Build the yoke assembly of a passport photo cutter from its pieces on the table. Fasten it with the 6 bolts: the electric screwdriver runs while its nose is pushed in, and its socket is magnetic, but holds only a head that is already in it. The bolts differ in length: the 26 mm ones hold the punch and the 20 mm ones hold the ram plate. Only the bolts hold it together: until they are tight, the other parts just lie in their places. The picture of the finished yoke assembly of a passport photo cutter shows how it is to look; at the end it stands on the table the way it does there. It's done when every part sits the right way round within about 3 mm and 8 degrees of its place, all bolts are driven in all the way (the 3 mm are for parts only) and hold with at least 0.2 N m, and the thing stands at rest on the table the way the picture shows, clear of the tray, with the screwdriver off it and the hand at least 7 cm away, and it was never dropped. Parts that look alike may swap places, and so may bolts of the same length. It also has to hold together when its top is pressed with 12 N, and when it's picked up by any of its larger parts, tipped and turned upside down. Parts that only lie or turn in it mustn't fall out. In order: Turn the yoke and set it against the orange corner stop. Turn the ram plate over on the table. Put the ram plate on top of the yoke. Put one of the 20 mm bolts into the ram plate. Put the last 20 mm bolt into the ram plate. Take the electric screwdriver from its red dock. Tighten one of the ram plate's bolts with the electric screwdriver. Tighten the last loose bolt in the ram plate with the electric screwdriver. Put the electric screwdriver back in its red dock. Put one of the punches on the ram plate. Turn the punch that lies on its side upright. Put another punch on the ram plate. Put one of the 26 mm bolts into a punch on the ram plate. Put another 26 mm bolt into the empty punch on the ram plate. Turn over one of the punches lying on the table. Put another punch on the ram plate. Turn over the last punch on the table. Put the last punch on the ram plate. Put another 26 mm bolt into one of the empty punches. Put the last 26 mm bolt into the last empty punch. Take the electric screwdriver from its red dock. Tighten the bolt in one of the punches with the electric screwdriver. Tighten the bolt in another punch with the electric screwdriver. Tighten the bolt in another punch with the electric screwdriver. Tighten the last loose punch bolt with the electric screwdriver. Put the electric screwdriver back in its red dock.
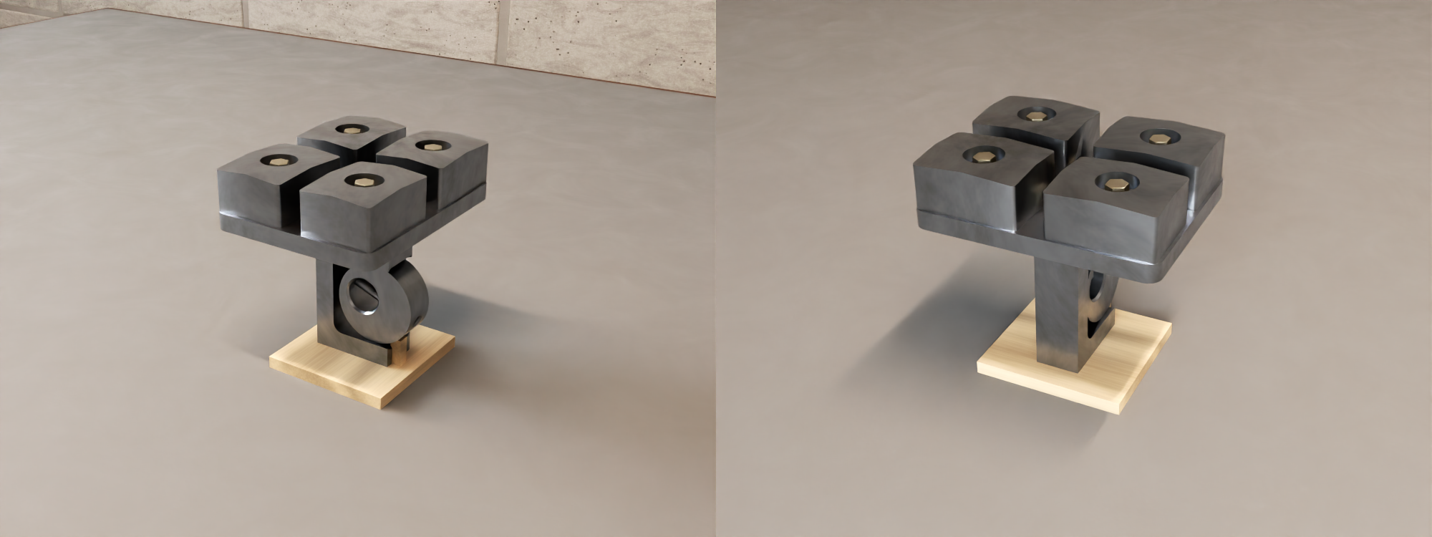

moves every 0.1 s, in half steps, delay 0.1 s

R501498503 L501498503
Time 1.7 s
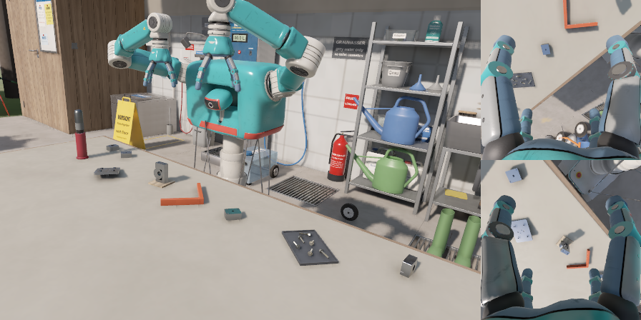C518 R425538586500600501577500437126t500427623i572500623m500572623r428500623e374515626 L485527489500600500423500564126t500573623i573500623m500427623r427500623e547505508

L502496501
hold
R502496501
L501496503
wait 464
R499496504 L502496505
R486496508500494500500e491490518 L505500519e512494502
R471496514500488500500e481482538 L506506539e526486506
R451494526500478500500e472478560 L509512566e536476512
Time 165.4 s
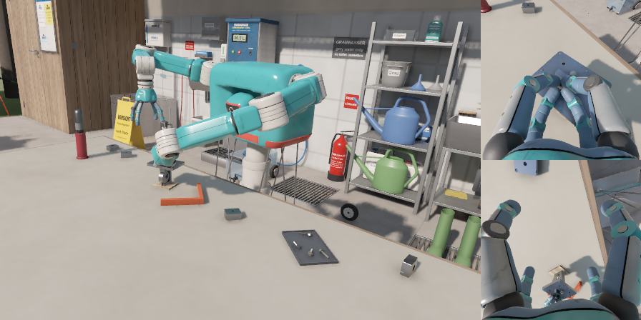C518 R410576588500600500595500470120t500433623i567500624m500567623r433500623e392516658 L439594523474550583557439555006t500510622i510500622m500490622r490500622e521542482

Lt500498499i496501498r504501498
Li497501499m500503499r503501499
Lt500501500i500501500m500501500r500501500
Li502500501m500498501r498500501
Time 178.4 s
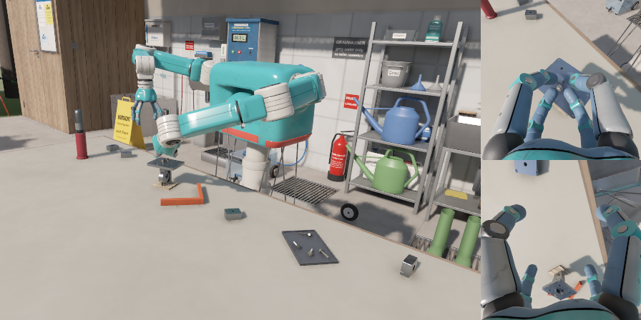C518 R410575588500600500595500470103t500442623i559500624m500558623r442500623e392516658 L442584519474551582556439556017t500515623i515500623m500485623r485500623e524534479

R502482501t500504500i489500500m500489500r511500500 L580482465459500489500e559412480
R496482500t500505500i489500500m500489500r511500500 L585482462456500485500
R476480501500492500500t500507500i489500500m500488500r511500500 L585482464458500486500
R452476503500482500500t500508500i489500500m500489500r512500500 L583484463458502488500e554420504
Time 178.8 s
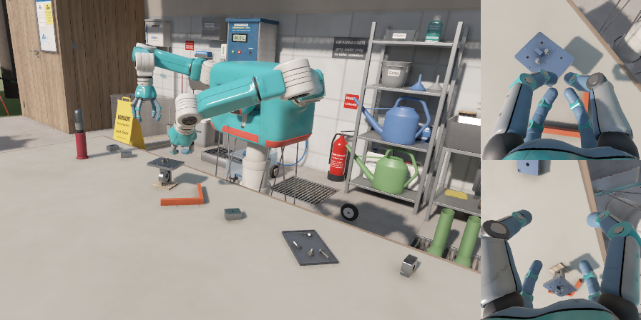C518 R409572588500600500595500470085t500448623i547500624m500546623r454500623e393514658 L457580511479573565552452571017t500515623i515500623m500485623r485500623e537517475

R428472504502474501500t500508500i494500500m500495500r505500500 L583484462456502487500
R408472505502468501500t500508500i495500500m500495500r505500500 L585484462456500485500
R402474505500464500500t500507500i499500500m500499500r501500500 L585484462456500485500
R400476504500462500500t500509498i484500496m500484496r516500496 L583486462456500485500e546442520
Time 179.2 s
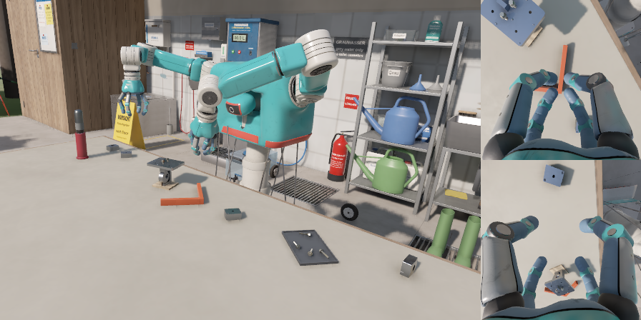C518 R394568588501600500599500488067t500457623i538500624m500537623r463500624e393514660 L476578503487592538548472583017t500515623i515500623m500485623r485500623e549501477

R397476505499462502500t500521493i466500486m500467486r533500486 L576486465460500487500
R396476507499462502500t500530488i457500477m500458477r542500477 L568486468464500488500
R398476510501464503500t500498502i510500503m500511503r489500503 L552490475471500491500
R398476508501464503500 L534492483481500495500
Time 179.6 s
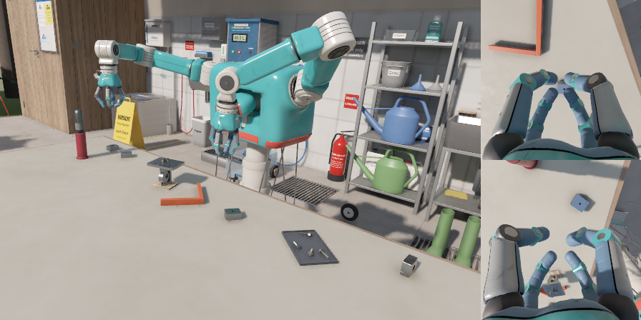C518 R372563589501600500599499516018t500478618i510500614m500510613r490500614e392515658 L492576494497600509546493588017t500515623i515500623m500485623r485500623e559491480

R397476505499462502500t500482507 L518494492491502496500
R398478503500464500500i514500503m500514503r486500503
R415490504502470501500
R439508502501478503500
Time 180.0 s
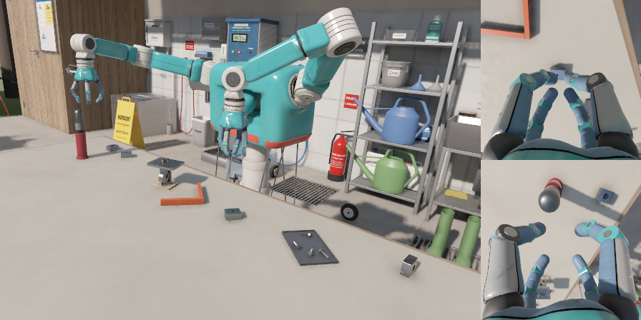C518 R349559590501600500591499541054t500466623i533500623m500533623r467500623e392516647 L497576492499600500547500588017t500515623i515500623m500485623r485500623e561489481

R468532500501488503500
R490548503499496502500e497518501
R499550502 Le496494505
R502538501
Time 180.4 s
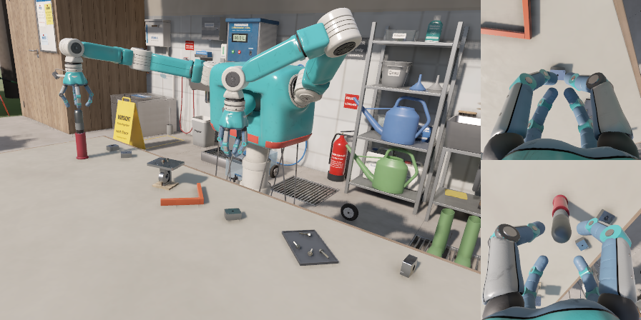C518 R341566590501600501586499551056t500465623i535500623m500535623r466500623e392520640 L497576492499600500547500588017t500515623i515500623m500485623r485500623e561490481

R503518499
R504508501
hold
hold
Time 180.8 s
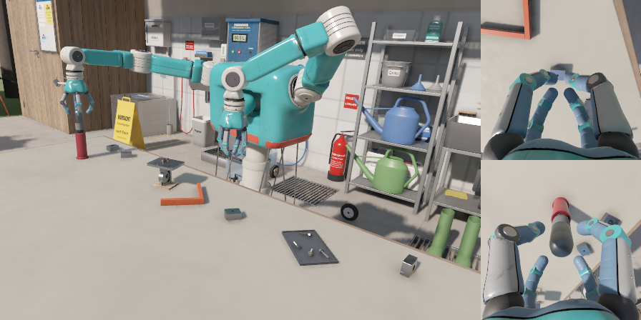C518 R341571590500600500586500551056t500465623i535500623m500535623r465500623e392521642 L497576492499600500547500588017t500515623i515500623m500485623r485500623e561488482

hold
hold
hold
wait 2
R499508502
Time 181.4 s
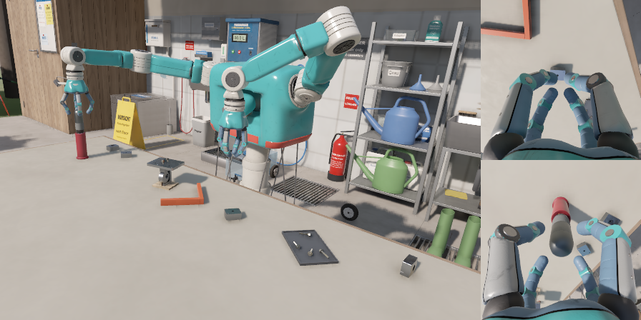C518 R341571590500600500586500550056t500465623i535500623m500535623r465500623e392521642 L497576492499600500547500588017t500515623i515500623m500485623r485500623e561488482

R497526501
R497544501
R500560504498500499500
R502556507
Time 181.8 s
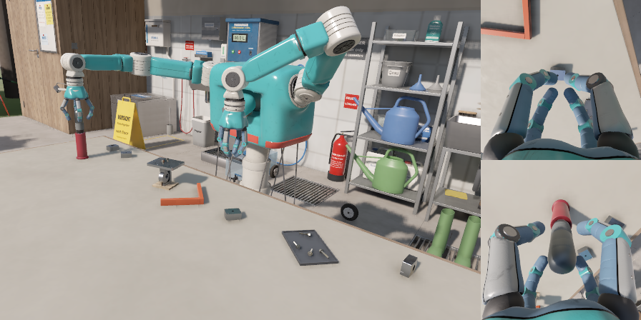C518 R340579590500600500586500551056t500465623i535500623m500535623r465500623e391524642 L497576492499600501547500588017t500515623i515500623m500485623r485500623e561488482

R500540506
R499522502
R500510500 L502496501
hold
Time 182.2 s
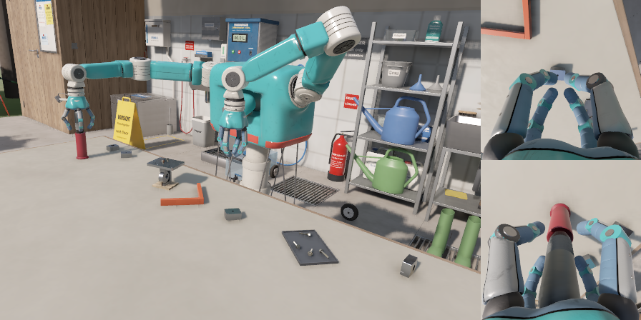C518 R340588590501600500586500550056t500465623i535500623m500535623r465500623e391529643 L497576492499600501547500588017t500515623i515500623m500485623r485500623e561488482

hold
R502496501t500505500i495500500m500495500r505500500
R502498501
Rt500505500i495500500
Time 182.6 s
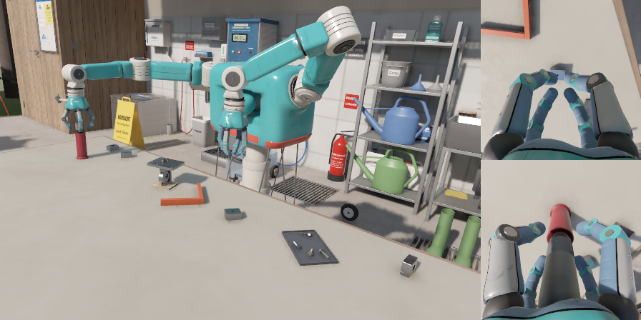C518 R340588590501600499586500550052t500467623i533500623m500533623r467500623e391529642 L497575492499600501547500588017t500515623i515500623m500485623r485500623e561488482

Rt500505500i495500500m500495500r505500500
Rt500505500i495500500m500496500r505500500
Rt500505500i495500500m500496500
Rt500505500i495500500m500495500r505500500
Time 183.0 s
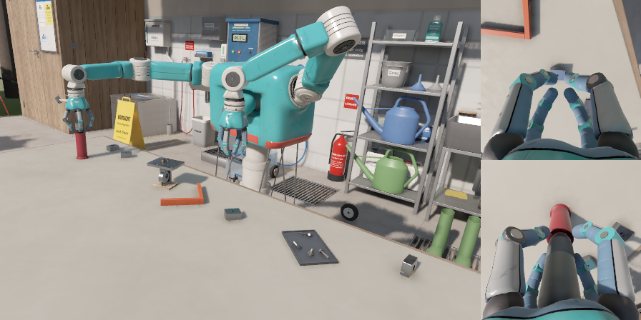C518 R340588590501600500586500550041t500474623i527500623m500528623r473500623e391530642 L497576492499600501547500588017t500515623i515500623m500485623r485500623e561488482

Rt500505500i495500500r505500500
Rt500505500i495500500m500496500
Rt500505500i495500500m500495500r505500500
Rt500505500i495500500r501500500
